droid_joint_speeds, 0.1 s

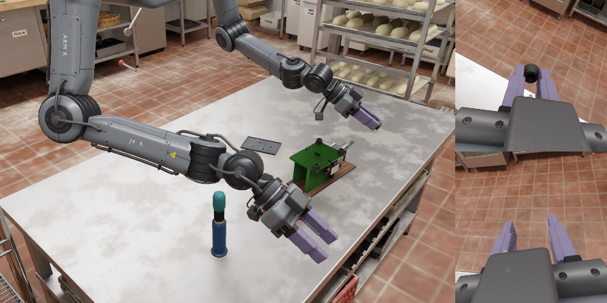R joints -3 24 -16 93 8 -31 27, 575 -311 1068, 85 -7 -53, -8 -100 0, 46. L joints -1 19 -24 93 18 -34 20, 576 243 1069, 85 7 -53, 9 -100 0, 21. Torso joints 716. Base. Camera 649 -880 1616, -37 76 -53, 90 44 1

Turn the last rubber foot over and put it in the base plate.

[0.01, -0.01, -0.01, -0.01, 0.01, 0.00, 0.00, 0.51, 0.00, 0.01, 0.01, 0.00, -0.01, 0.00, 0.00, 1.00, 0.000, -0.064, 0.025, -0.30]
